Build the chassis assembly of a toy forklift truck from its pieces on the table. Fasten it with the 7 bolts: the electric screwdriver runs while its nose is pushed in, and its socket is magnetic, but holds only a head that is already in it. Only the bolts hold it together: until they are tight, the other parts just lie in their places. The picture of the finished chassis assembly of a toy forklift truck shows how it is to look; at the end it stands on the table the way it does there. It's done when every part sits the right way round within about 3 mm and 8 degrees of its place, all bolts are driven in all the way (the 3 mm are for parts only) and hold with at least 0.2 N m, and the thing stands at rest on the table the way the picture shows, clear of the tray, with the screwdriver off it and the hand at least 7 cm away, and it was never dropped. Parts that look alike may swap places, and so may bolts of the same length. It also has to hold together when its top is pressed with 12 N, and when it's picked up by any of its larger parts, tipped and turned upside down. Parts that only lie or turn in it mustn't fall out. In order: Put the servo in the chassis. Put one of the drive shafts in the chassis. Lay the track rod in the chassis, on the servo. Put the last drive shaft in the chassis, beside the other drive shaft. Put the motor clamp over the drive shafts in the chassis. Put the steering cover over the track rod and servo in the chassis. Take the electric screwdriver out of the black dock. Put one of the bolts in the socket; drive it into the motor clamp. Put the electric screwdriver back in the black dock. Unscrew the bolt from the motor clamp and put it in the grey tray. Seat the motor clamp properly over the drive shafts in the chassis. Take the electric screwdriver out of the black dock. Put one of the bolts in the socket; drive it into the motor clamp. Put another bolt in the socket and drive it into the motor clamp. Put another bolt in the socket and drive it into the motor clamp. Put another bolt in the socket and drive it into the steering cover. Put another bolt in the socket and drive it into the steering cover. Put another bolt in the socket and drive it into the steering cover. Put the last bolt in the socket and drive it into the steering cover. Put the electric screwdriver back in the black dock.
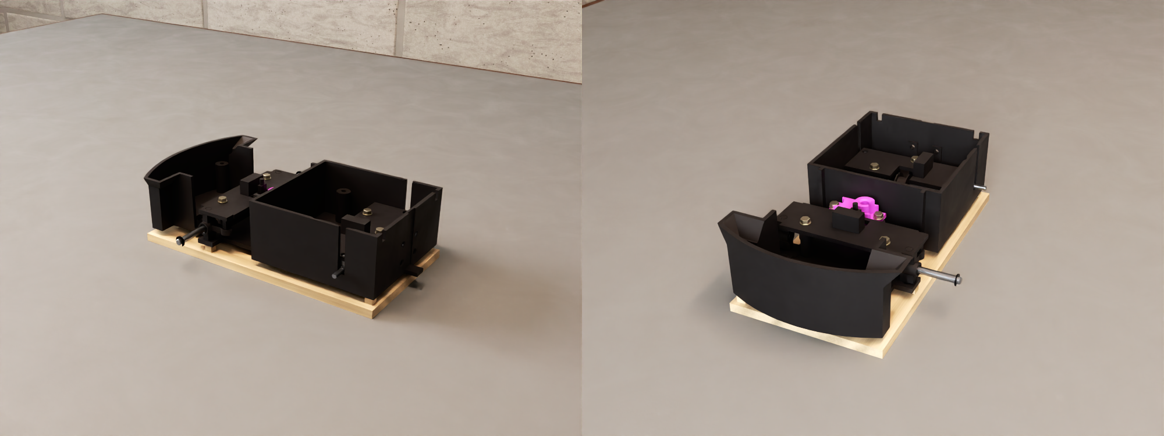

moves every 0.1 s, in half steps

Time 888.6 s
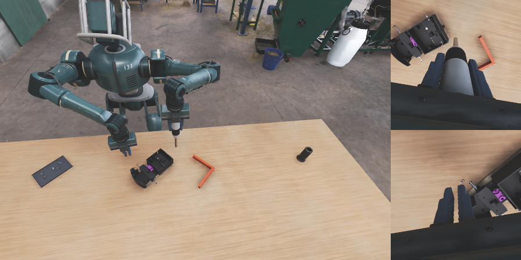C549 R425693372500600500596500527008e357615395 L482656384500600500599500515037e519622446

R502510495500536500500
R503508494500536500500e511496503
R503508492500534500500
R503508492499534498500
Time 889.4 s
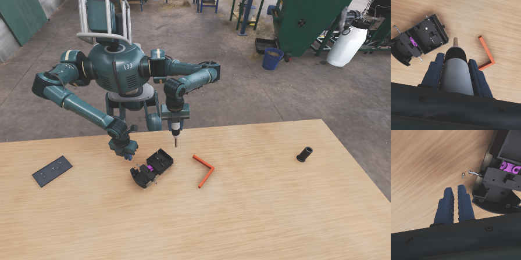C549 R426697369500600501597500474008e361616395 L482656384500600500599500515037e519621446

R503508492500536500500
R503508492500534500500
R503508492499534498500e511498503
R503510492499536498500
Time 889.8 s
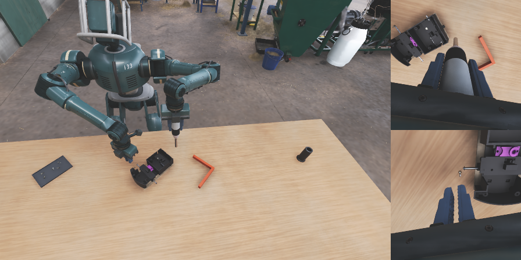C549 R427699367501600501586500449008e363616396 L482657384500600500599500515037e519622446

R503508492500536500500
R503508494500534500500
R502508495500532500500
R502508495500528500500e500514496
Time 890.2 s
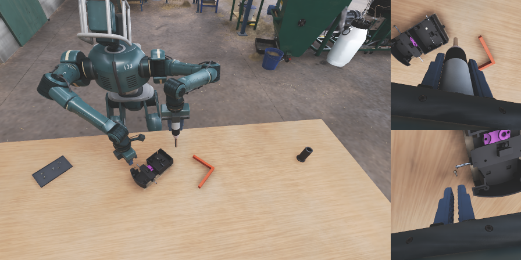C549 R427701366501600500570500429008e365617396 L482656384500600500599500515037e519622446

R500504496500518500500
hold
hold
R500500500
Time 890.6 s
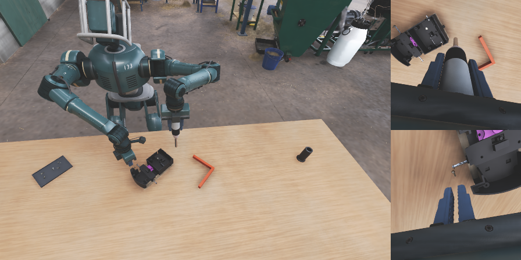C549 R427702365501600500564500423008e364619396 L482656384500600500599500515037e519622446

hold
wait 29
R501504502
R501514502
R501526502
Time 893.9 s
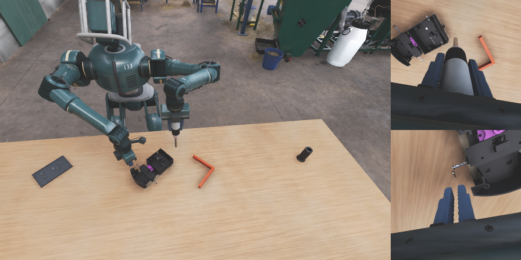C549 R428703365501600500564500423008e365619395 L482656384500600500599500515037e519622446

R500534500500502500500
R500540500
R500542500
R500538500e501532493
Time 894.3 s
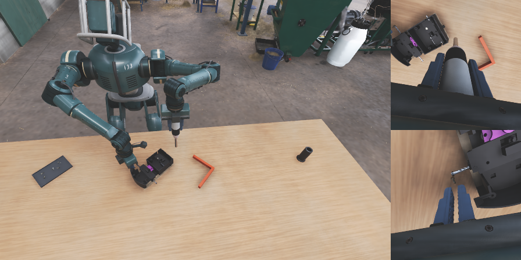C549 R428712365501600501563500423008e366624395 L482656384500600500599500515037e519622446

R500528500
R500522500e497522495
R500514500
R498510501
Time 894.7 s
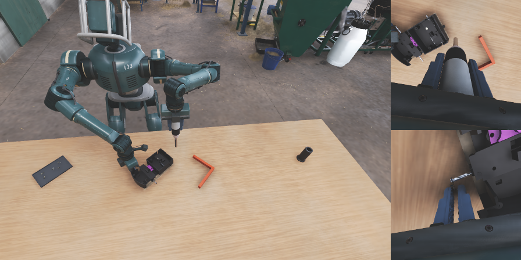C549 R428716365501600501563500423008e366629393 L482656384500600500599500515037e519621446

hold
hold
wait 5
R498502501500500500492
hold
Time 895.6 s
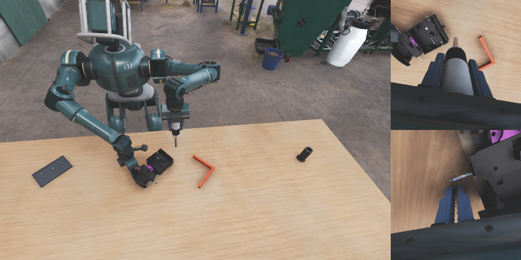C549 R427717365501600500563500423002e366629393 L482656384500600500599500515037e519622446

R500502500
hold
hold
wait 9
R502496499
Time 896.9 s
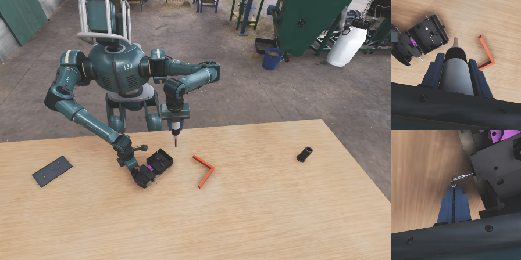C549 R427717365501600500563500423001e366629393 L482656384500600500599500515037e519622446

R499482498
R499462498
R498442501
R499436498501500497500
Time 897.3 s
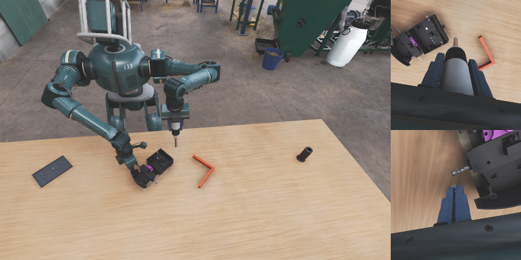C549 R427709365501600500563499423001e364625394 L482656384500600500599500515037e519622446

R498438496503502494500
R497452495506504486500
R494476492509506475500
R492492488513508469500 L495498498
